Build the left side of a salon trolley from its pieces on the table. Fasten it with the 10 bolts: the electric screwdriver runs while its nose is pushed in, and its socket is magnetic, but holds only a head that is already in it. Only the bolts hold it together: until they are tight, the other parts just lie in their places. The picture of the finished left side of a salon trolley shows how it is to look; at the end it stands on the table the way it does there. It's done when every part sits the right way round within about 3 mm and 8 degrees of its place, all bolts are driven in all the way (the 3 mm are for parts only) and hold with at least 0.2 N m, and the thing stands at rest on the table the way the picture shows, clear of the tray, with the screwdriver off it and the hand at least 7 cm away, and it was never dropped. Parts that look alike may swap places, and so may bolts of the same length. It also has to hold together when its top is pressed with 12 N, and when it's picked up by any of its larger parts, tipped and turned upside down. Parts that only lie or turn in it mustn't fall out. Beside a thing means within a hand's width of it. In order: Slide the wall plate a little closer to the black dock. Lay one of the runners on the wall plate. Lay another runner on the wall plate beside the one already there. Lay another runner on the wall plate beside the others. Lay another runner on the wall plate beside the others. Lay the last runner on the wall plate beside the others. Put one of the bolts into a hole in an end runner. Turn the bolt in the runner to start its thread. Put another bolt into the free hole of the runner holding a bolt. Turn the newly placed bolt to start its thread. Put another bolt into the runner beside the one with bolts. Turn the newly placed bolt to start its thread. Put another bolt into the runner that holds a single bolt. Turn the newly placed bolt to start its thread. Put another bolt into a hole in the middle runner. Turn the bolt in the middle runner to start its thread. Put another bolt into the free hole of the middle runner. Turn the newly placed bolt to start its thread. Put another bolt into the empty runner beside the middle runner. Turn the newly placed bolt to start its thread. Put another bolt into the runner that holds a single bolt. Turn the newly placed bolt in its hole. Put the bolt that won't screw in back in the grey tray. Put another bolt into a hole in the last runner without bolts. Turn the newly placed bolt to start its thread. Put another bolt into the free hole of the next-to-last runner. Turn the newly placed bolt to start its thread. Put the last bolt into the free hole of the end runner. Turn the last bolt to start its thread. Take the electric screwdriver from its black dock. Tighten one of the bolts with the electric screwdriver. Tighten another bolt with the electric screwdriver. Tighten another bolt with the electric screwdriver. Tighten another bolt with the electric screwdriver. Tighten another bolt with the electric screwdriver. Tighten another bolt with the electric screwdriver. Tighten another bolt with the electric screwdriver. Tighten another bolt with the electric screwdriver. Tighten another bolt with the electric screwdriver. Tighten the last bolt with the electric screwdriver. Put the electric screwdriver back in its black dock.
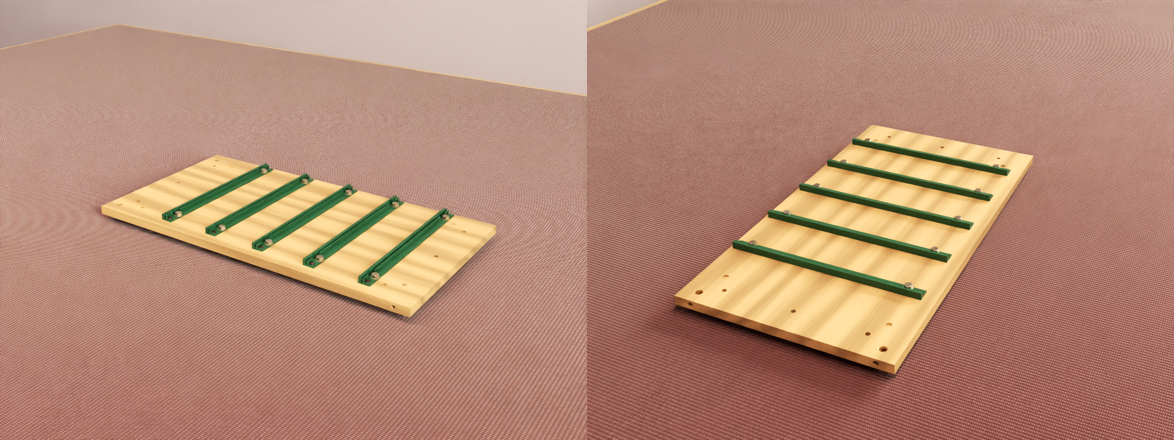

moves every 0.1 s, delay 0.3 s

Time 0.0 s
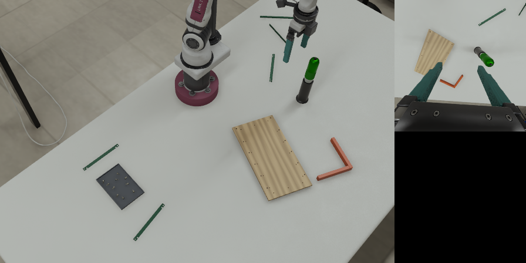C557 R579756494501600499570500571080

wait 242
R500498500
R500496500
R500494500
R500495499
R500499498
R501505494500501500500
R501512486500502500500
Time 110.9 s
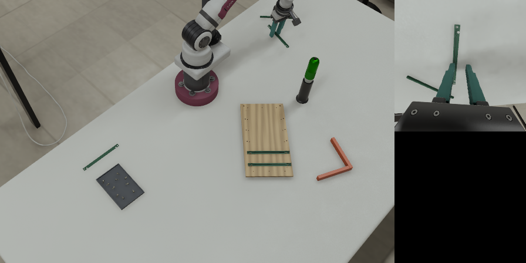C557 R585834594494599513413501451024

R508500504
hold
R502500501
hold
hold
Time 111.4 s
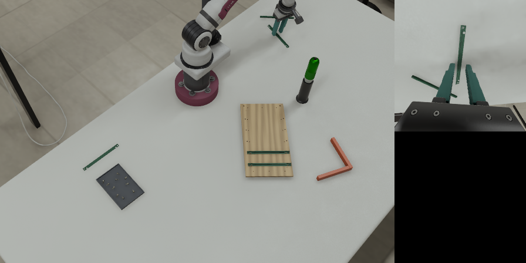C557 R588833596493599513413500451024

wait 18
R500501500500500500496
R500504500
R500505500500500500496
R501504500500500500496
R501503500
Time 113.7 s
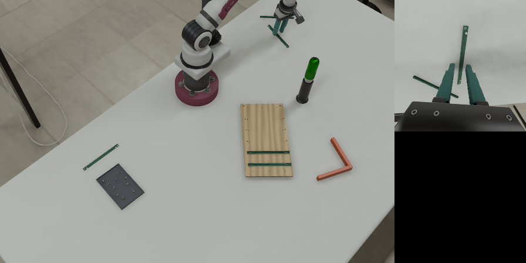C557 R588834596493599513413501451020

R500503500
hold
hold
R500500500500500499496
hold
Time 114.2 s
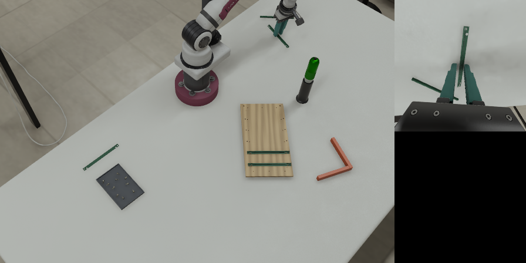C557 R588835596493599513413500451016

R500500500500500500497
hold
R500500500500501500497
hold
R500500500500500500500
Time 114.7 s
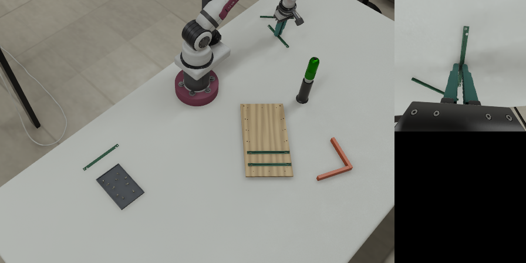C557 R588835596494599513413501451008

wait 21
R500498500
R500496500
R500489497500503500500
R499481493500507500500
R499478486500514500500
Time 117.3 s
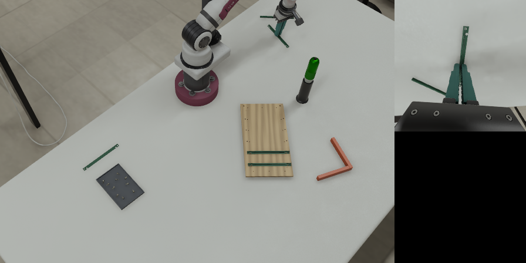C557 R588835596494599513413501452004

R499480479500522501500
R498486472499530501500
R497494467499536501500
R496499464499538501500
R495500463499539500500
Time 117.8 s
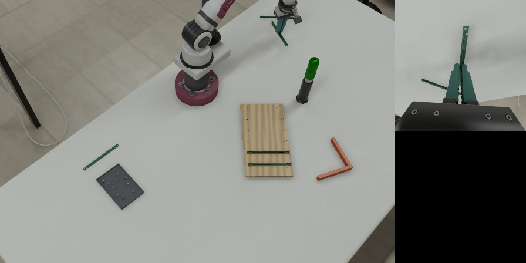C557 R588825589498599515403502475004

R494500463499540500500
R494500463499540500500
R493500463499540501500
R492501463499540501500
R491501463499540500500
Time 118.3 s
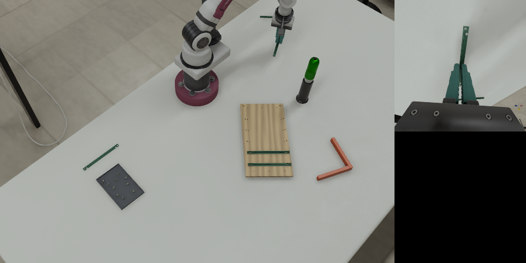C557 R585825570508599514410501543004

R491500464499540500500
R490500464499540501500
R489500464499540501500
R489500465499540500500
R489501465499540500500
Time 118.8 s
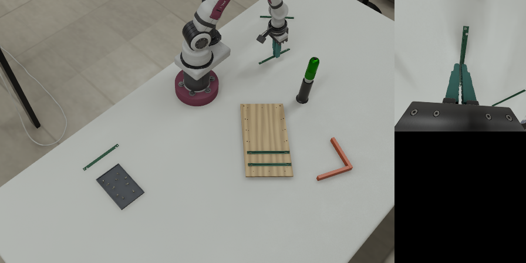C557 R580824552514599506460500592004

R489501465499540500500
R488500464499540501500
R487500464499540501500
R488499464499540500500
R489499464499540500500
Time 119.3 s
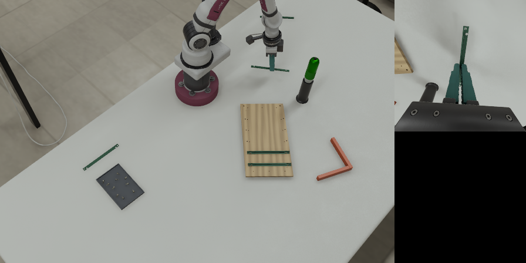C557 R574825534514599496530499595004

R490499464499540501500
R491499464499540501500
R492499463498540500500
R493499463498540500500
R495499462499540501500
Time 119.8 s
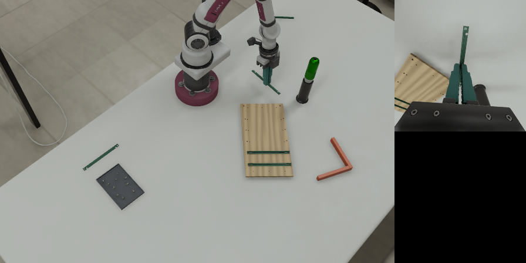C557 R568825516507599489585499552004

R496500462499540501500
R498500463498540500500
R499499462498540500500
R500499462499540501500
R500499462499540501500
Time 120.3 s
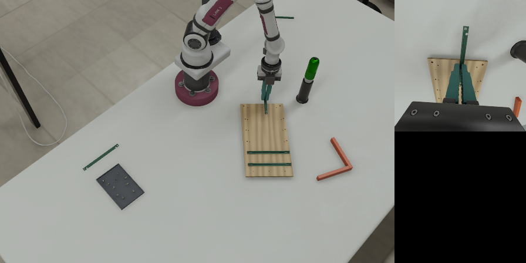C557 R565825497497599488599500483004

R499500462498540500500
R499500462498540500500
R499500462499539500500
R498502464499537501500
R498505467499534501500
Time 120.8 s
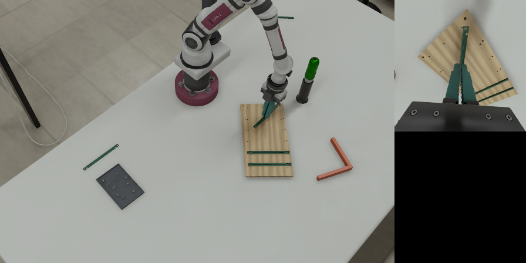C557 R565825478489599493563501422004

R498509474498528500500
R499512482498520500500
R500511490499511500500
R500507495
R500503498
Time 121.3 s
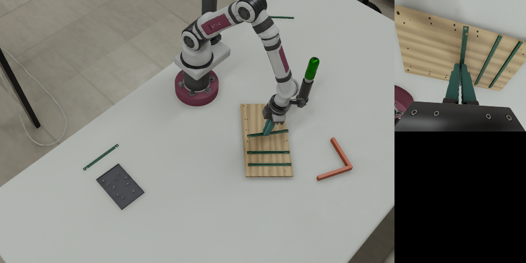C557 R564827461486599500508501400004

R500502500
R500501500500501500500
hold
R500500500500500500500
hold
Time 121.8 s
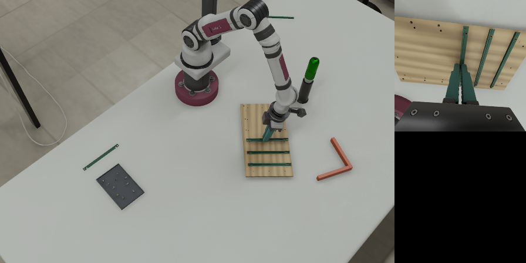C557 R564830460486599500502501400004

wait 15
R500502500
R500504500
R500504500
R500503500
R500503500
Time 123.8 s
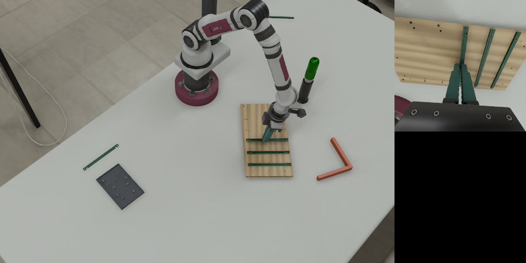C557 R564831460486599500502501400004

hold
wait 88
R500501500500500500514
R500501500500500500510
hold
hold
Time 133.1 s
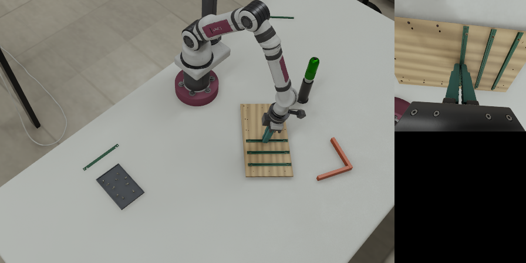C557 R564832460486599500502501400004

R500499500
R500497500
R500492502500499500500
R501485507500497500500
R503483516499492499510
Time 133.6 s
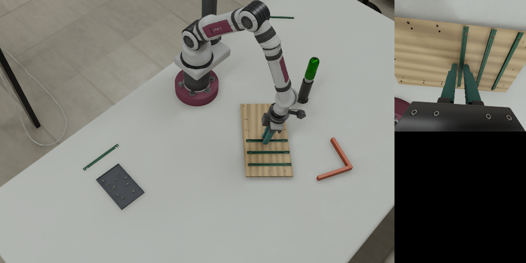C557 R564832459486599500502501400014

R506487526498487497500
R508492536499481496500
R510496544499476496500
R511499549499474495500
R511500552500473494500
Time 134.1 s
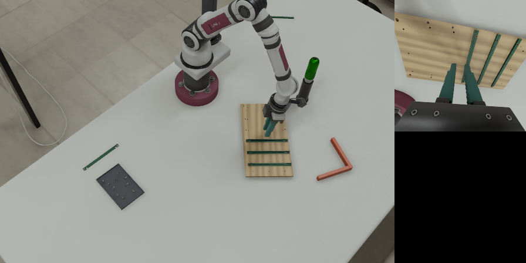C557 R565825468489599496516498401024

R511500552501473494500
R512501551501473494500
R513501550502473494500
R514500551503473495500
R516501551503473495500
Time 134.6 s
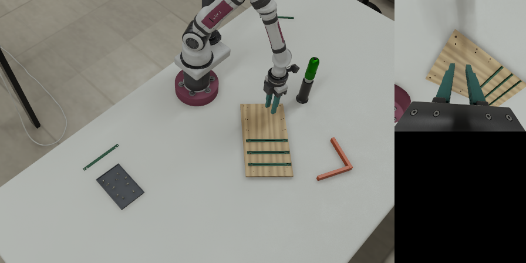C557 R571824494501600491559492419024

R516502551504472494500
R516502551505472495500
R516501551505472495500
R516500552505472495500
R516499552505472495500
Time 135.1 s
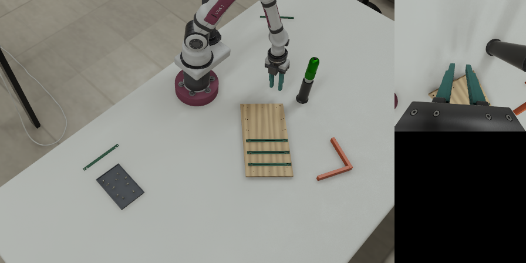C557 R579824519514599497589486456024

R516499552506472496500
R515499552507472497500
R515498553507472497500
R514498554507472497500
R512499553507472498500
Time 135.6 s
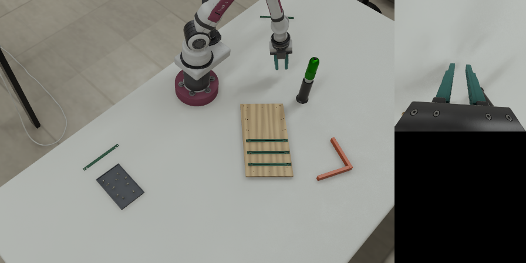C557 R586825542519598510598481498024

R510499553507471499500
R509499553507471499500
R507500553507471499500
R505501554508472500500
R503502553508472501500
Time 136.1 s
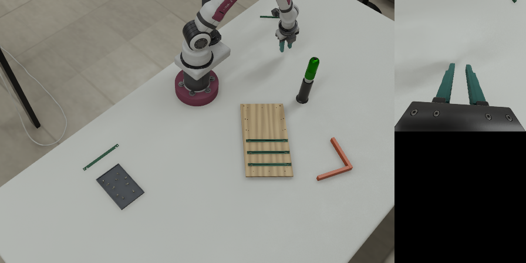C557 R592825571511595528585476548024

R501503553507472501500
R499503553507472501500
R497503553507472502500
R496503552506472502500
R496503546506475502500
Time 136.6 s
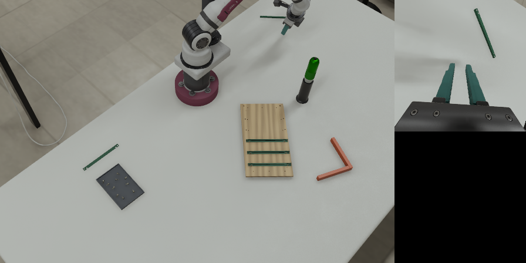C557 R594826599492592539552470580024

R496503537505480502500
R496502525504487502500
R497502515502492501500
R500501507
R500501502501499500500
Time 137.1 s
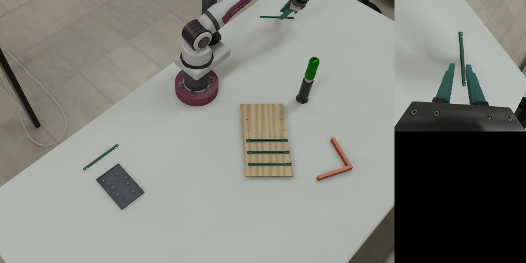C557 R592827620472588538517465592024

hold
hold
hold
hold
hold
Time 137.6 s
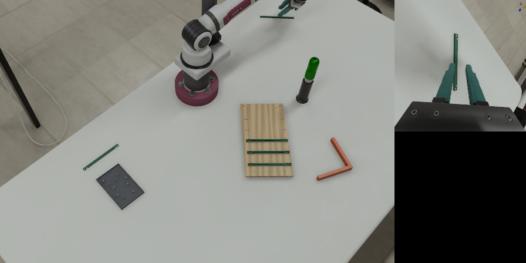C557 R591828624468587538511464593024

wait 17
R498501503500500500488
R494503507
R493506510500499500476
R496508511
R499509509500500500500
R500509507
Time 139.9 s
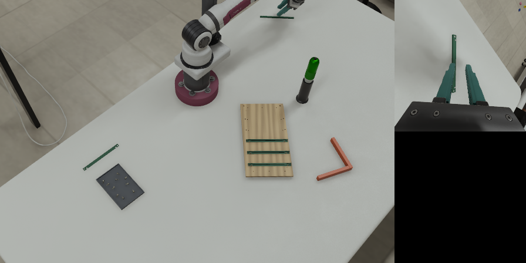C557 R590829626468587538510464593009

R500508504
R501506501
R500505498
R500503496
R500501494
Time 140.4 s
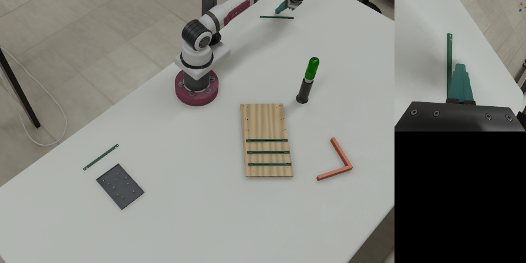C557 R589833629468587538510464593000

R500500492499500499500
R500500489497500498500
R500500485496500496500
R499501481495500496500
R499502480495500496500
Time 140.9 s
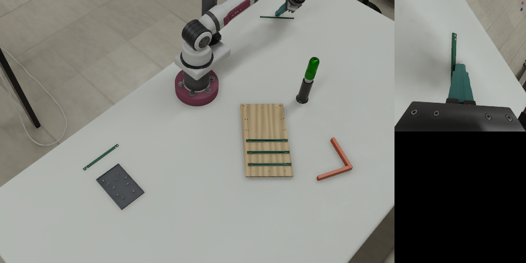C557 R589834626470588536510465593000

R499502480495500496500
R499502480495500496500
R499502481495500496500
R499502481494500496500
R499502480494500495500
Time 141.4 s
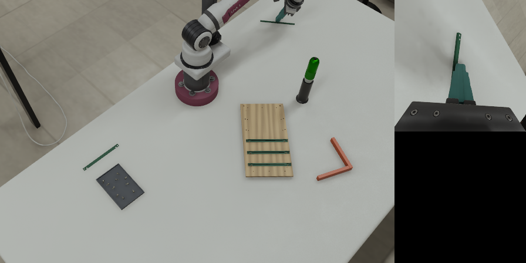C557 R589834616477593530508471596000

R499502480494500495500
R499504480494500496500
R498505479494500496500
R498503481494500496500
R499502481494500496500
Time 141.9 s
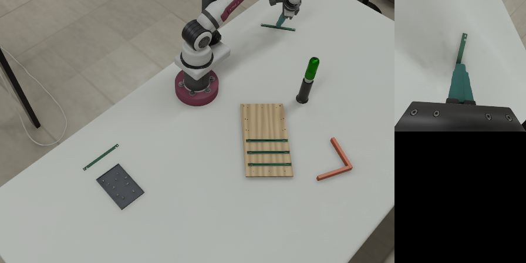C557 R589834606485597521506479598000

R500501482494500496500
R500501482495500496500
R499501484495499496500
R499500488496500497500
R500498494498500498500
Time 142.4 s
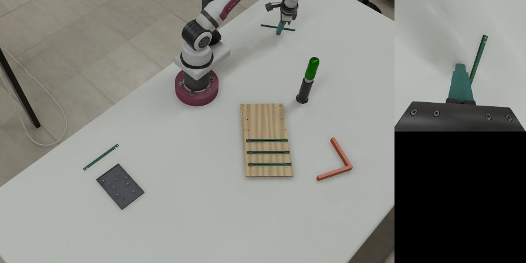C557 R588835596493599513505488599000

R500496499
R500492501
R500490500
R499491498499500502524
R498494495497500505500
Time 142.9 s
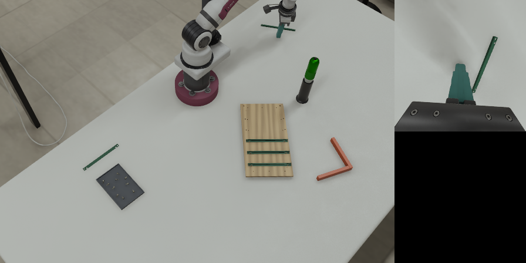C557 R588834593496599510504491599000

R497497494496500507500
R496498494496500507500
R496498493496499507500
R496498493496499507500
R498499495497500506500
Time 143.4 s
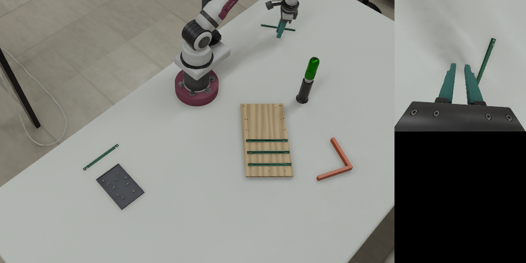C557 R587831591489599506505495600024

R499499497
hold
hold
hold
hold
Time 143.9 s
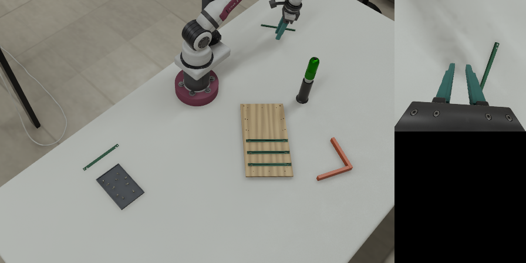C557 R586830589480598501505500600024

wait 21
R500500501
R500498503500500501500
R501495508500502503500
R502490515500504505500
R502489522501506507500
R503491528502507509500
R503496530502508509500
R502503528502507509500
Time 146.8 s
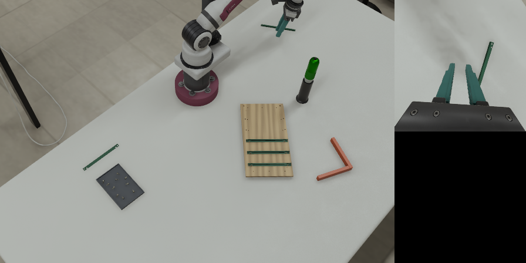C557 R586827594475597502508500600024

R501508521502506507500
R500511513501504504500
R500510507
R500507503
R500503500501500500500
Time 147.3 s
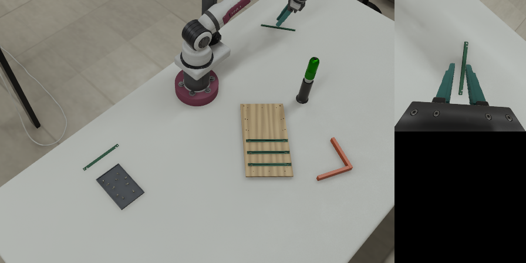C557 R587826606462592507519500598024

hold
hold
hold
hold
hold
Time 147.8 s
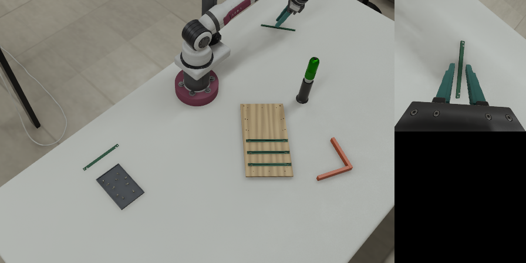C557 R587829607461592508521500598024

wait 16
R500501501
R500502503
R501504505
R501505506
R501506506
R501505504
R501505502
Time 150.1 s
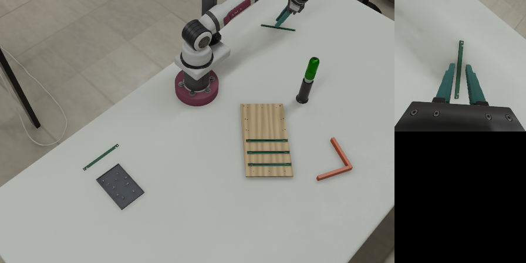C557 R587831609461592508521500598024

R500505501
R500504500
R501503500
R501502499
R500503498
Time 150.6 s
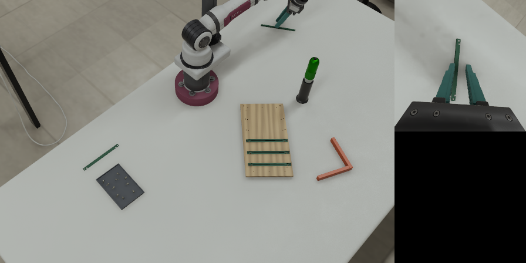C557 R588833610461592508521500598024

R500503498
R500503497
R499503497
R499503496
R499503495
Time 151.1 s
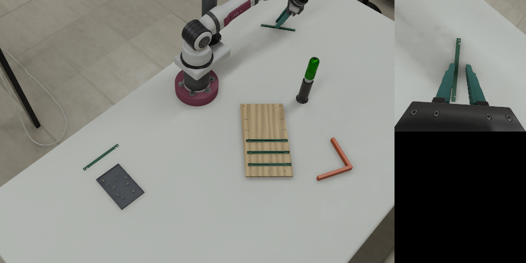C557 R588834610461592508521500598024

R499502495
R499498494
R498496492
R498497489
R498498490
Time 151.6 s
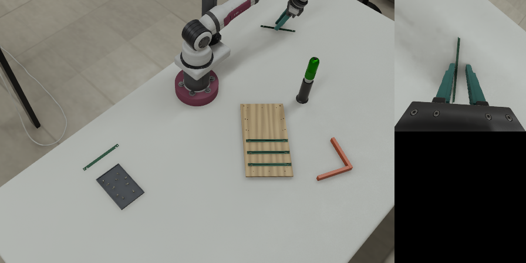C557 R587834608461592508521500598024

R499499493
R499499495
R499500496
R499500496
R499500496
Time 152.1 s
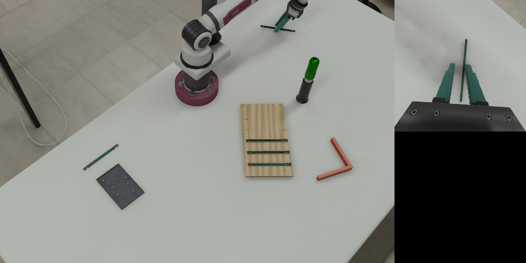C557 R586833604461592509521499598024

R499500496
R499500497
R500499499
R500498501
R500498504
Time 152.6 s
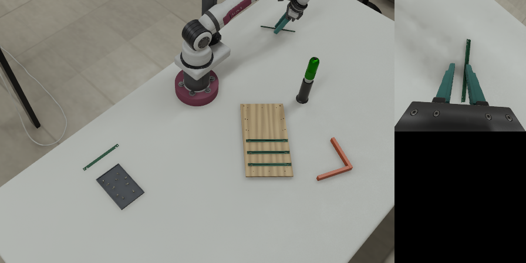C557 R586833601461592509521500598024

R501498506
R502499508
R502500508
R501500505
hold
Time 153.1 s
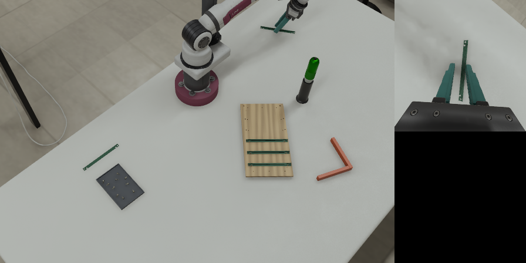C557 R586832602461592508521500598024

hold
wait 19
R500500501500500500496
R500501501499500497500
R500503500499500493496
R500504500498500491496
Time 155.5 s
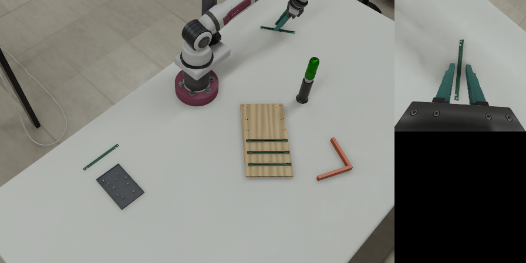C557 R586832605461592508521500598024

R500503500498500491500
R500503500499500494497
R500503501
R500503501
hold
